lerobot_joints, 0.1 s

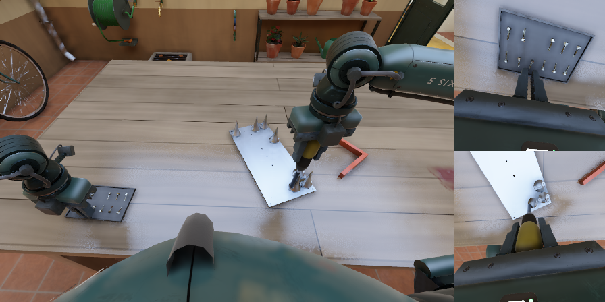R joints 95 60 -91 126 -86 91 66, 365 -220 160, 1 0 -100, 0 -100 0, 35. L joints 97 70 -120 120 -100 69 39, 363 309 27, 0 0 -100, -21 -98 0, 7. Torso joints 329. Base. Camera 107 -10 494, 66 -8 -75, -13 -99 0
{"right_j1.pos": 95.3, "right_j2.pos": 59.5, "right_j3.pos": -91.1, "right_j4.pos": 125.6, "right_j5.pos": -86.3, "right_j6.pos": 91.2, "right_j7.pos": 66.1, "right_grip.pos": 31, "left_j1.pos": 96.8, "left_j2.pos": 69.5, "left_j3.pos": -120.0, "left_j4.pos": 119.7, "left_j5.pos": -99.9, "left_j6.pos": 68.6, "left_j7.pos": 39.2, "left_grip.pos": 7, "t1.pos": 328.9, "forward.pos": 0.0, "left.pos": 0.0, "turn_left.pos": 0.0}

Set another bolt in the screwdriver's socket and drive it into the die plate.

{"right_j1.pos": 95.4, "right_j2.pos": 59.4, "right_j3.pos": -91.1, "right_j4.pos": 125.6, "right_j5.pos": -86.3, "right_j6.pos": 91.5, "right_j7.pos": 66.2, "right_grip.pos": 1, "left_j1.pos": 96.8, "left_j2.pos": 69.6, "left_j3.pos": -120.0, "left_j4.pos": 119.7, "left_j5.pos": -99.9, "left_j6.pos": 68.6, "left_j7.pos": 39.2, "left_grip.pos": 8, "t1.pos": 329.0, "forward.pos": 0.0, "left.pos": -0.1, "turn_left.pos": 0.0}
